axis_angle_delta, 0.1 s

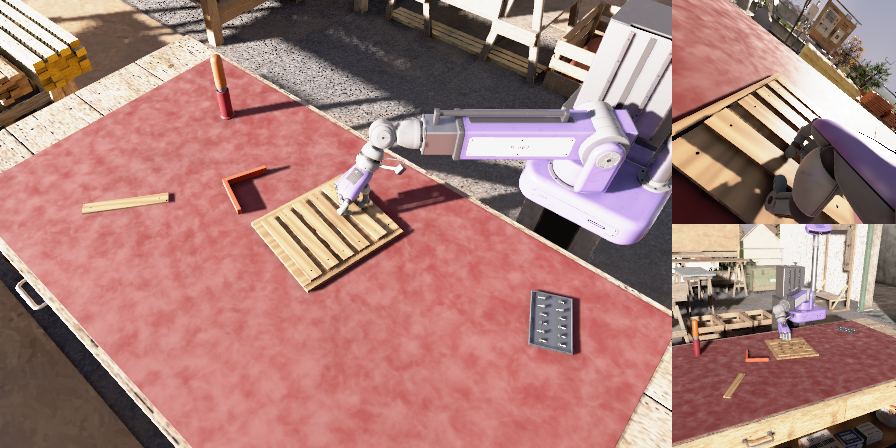R 498 -416 10, -1 4 -100, 98 -18 -1, 8, tips 17 26 105, 18 67 104, 7 33 72, -8 30 65, -17 31 58. Base. Camera 1235 149 1092, -48 -41 -77, -65 76 0

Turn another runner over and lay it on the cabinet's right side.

position: 0.2 0.0 0.0; rotation: -0.25 0.91 -0.34 0.1; gripper: 0.0; thumb: 0.0 0.5 -0.2; index: 0.0 -0.4 -0.1; middle: 0.0 0.0 0.1; ring: 0.0 0.0 -0.1; little: 0.1 0.0 0.1
base: 0.0 0.0 0.0
